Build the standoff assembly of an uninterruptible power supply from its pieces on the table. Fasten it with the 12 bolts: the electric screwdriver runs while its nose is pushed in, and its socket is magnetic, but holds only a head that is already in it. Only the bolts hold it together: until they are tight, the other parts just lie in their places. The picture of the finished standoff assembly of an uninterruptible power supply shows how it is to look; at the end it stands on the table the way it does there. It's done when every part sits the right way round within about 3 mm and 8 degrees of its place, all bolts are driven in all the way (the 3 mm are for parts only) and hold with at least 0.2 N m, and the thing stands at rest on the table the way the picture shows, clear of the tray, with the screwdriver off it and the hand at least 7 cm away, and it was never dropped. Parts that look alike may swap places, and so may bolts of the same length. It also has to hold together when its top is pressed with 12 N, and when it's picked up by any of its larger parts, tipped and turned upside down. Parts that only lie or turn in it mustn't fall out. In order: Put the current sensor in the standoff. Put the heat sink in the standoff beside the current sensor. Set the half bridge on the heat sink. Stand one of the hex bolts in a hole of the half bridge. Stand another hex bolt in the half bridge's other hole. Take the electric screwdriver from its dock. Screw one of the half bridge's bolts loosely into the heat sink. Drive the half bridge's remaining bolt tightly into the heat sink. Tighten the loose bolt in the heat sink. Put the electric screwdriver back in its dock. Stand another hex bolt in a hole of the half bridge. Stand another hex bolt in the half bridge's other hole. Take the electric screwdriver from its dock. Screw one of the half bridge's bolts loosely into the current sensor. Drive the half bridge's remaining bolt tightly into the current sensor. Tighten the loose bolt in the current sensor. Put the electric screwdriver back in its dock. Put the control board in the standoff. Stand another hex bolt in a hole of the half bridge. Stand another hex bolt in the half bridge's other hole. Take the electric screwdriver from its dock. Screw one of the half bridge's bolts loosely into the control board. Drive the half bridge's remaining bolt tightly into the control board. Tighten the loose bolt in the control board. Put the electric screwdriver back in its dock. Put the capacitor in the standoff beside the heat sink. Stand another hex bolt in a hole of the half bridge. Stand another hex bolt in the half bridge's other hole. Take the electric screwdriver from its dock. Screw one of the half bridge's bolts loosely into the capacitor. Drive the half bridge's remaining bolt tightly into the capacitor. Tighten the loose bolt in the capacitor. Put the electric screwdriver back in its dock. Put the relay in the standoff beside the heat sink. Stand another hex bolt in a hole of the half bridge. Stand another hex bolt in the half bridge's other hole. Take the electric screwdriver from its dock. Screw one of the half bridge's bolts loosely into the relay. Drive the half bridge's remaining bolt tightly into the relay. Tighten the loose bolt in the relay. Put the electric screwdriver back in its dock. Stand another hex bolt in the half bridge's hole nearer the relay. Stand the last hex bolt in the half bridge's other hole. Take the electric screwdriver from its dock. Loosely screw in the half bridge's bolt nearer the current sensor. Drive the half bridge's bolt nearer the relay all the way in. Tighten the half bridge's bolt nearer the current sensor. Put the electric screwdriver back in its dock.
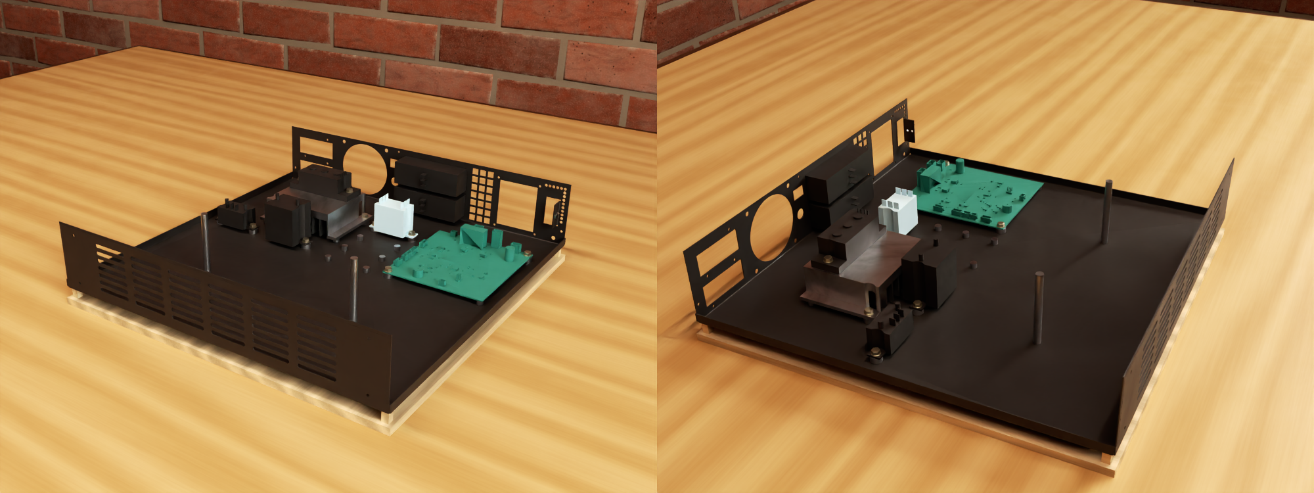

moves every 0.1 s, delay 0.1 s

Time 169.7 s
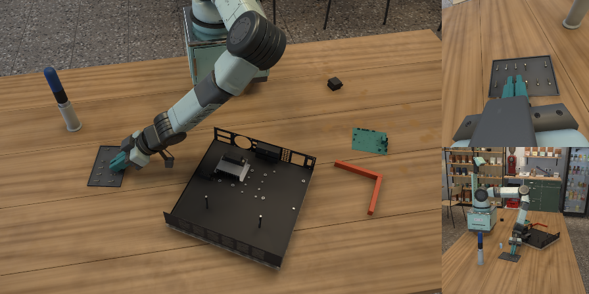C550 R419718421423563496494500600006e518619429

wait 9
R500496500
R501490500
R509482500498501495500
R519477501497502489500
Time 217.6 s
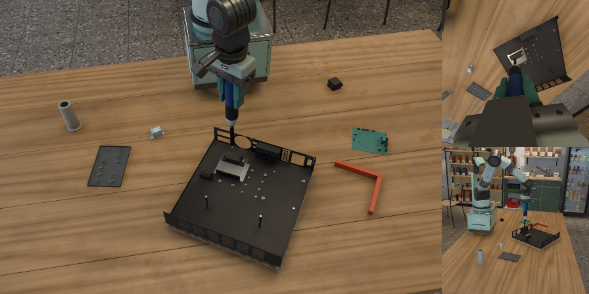C550 R505655420500600501575500433032e465550475

R506500498500536500500
R506501498500535500500
R506501498500536501500
R506501499500536500500
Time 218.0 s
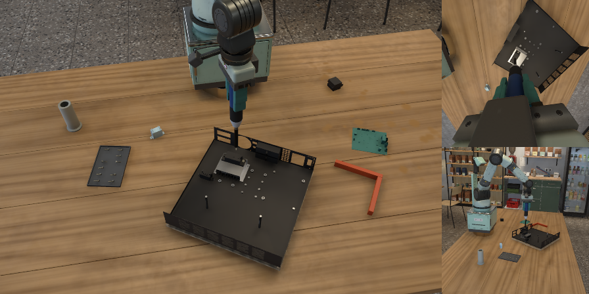C550 R507656419500600500529500404032e473548475

R506501499500536500500
R505502498501536500500
R505502498501535500500
R506502499500536500500e509500497
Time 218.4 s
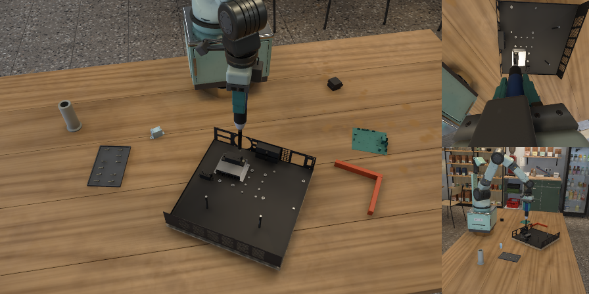C550 R510657418500600501474501403032e479547474

R506502498500535500500
R505503498500536500500
R506503498500536500500
R506504498500536500500
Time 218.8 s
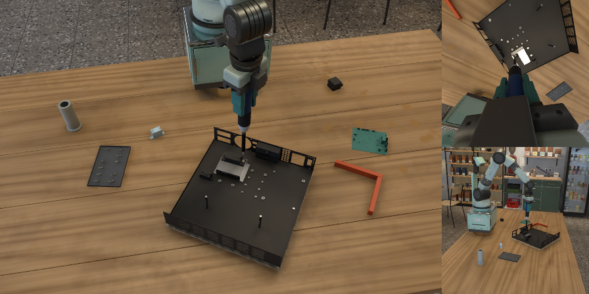C550 R512658418500600501433501426032e484547473

R506505498500535500500
R506505499500535500500
R506506499501536500500
R506506498501536500500
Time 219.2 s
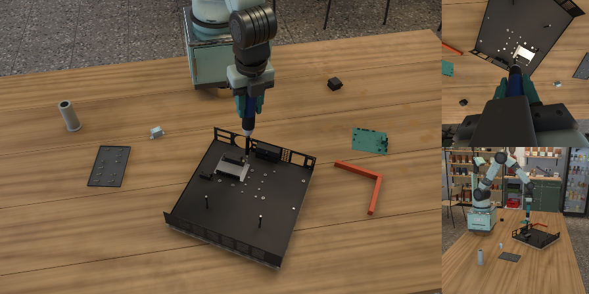C550 R515661417500600501402500478032e489547471

R506507498500534500500
R505508498500532501500
R504509499500526501500
R503512499500517500500
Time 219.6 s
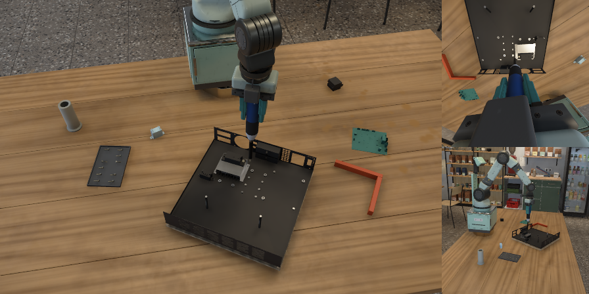C550 R517665416500600501404499528032e495548469

R502511500500509500500
R500505500
R500501500
hold
